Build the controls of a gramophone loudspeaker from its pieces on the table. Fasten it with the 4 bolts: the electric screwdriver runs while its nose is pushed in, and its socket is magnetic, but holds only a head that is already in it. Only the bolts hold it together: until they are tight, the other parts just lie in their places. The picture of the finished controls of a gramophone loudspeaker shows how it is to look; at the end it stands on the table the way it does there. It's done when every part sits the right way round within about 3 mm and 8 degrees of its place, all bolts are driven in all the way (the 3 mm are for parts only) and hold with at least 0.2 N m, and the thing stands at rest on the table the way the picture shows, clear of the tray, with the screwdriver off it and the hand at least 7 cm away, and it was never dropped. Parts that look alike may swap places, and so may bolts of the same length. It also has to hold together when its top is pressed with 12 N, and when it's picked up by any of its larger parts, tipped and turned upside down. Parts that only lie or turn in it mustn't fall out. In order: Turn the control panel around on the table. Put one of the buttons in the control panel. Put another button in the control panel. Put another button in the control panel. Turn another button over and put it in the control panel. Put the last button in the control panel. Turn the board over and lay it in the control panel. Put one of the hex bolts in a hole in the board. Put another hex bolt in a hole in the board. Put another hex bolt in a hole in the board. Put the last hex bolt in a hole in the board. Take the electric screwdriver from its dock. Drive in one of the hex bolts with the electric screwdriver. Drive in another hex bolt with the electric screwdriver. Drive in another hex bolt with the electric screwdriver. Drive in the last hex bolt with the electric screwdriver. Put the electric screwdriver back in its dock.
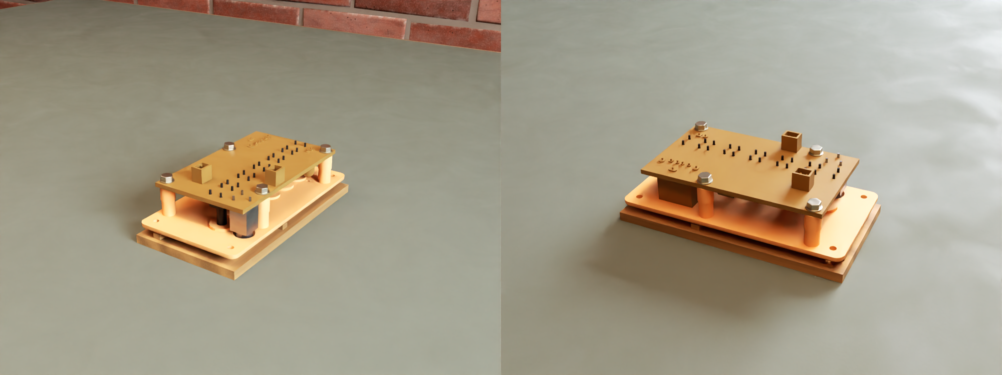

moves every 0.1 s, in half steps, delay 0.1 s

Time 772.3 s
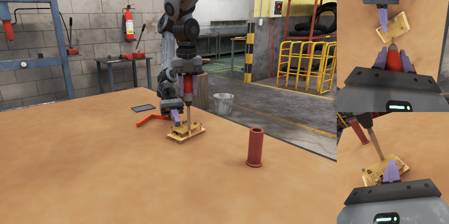C520 R506587461520535409402499478000e501497568 L515557453502600501600498504035e545449399

hold
hold
hold
hold
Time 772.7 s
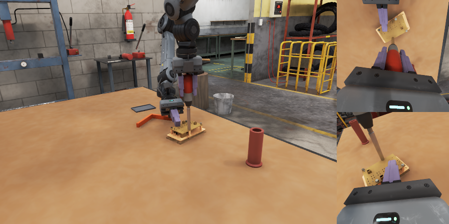C520 R506587461520535409402499478000e501497568 L515557453502600501600498504035e545449399

hold
hold
hold
hold
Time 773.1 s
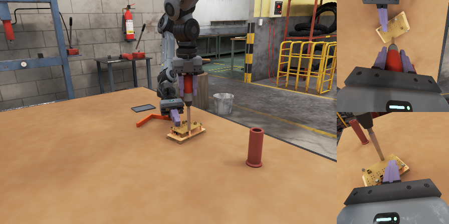C520 R506587461520535409402499478000e501497568 L515557453501600501600499504035e545449399

hold
hold
hold
hold
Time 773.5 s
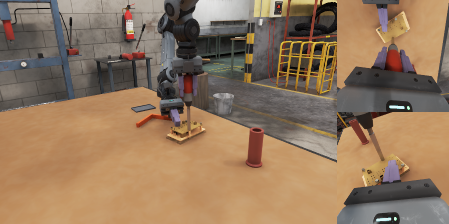C520 R506587461520535409402499478000e501497568 L515557453501600501600499504035e545449399

hold
hold
hold
hold
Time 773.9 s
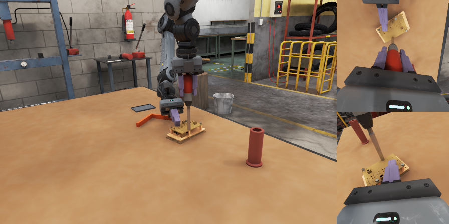C520 R506587461520535409402499478000e501497568 L515557453501600501600499504035e545449399

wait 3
L500500500
L500496500
L500490500
L502482501
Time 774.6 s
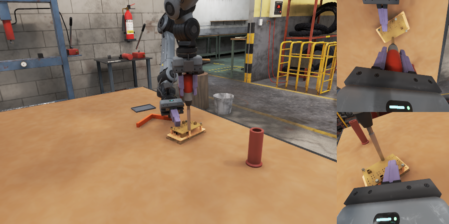C520 R506587461520535409402499478000e501497568 L515556453501600501600499504035e545449398

L502472501
L511474505
L526478515
L539486528
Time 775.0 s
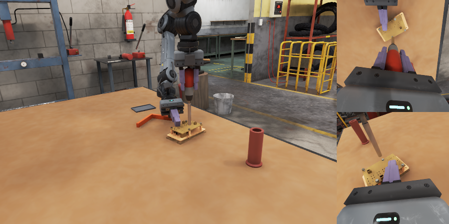C520 R506587461520536409402499478000e501497568 L518550455500600500600500504035e546446397

L547494541
L548500544
L534500535
L519498522
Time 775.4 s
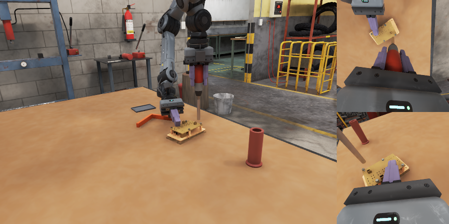C520 R506587461520536409402499478000e501497568 L527550463500600500600500504035e544449400

L508498513
hold
hold
hold
hold
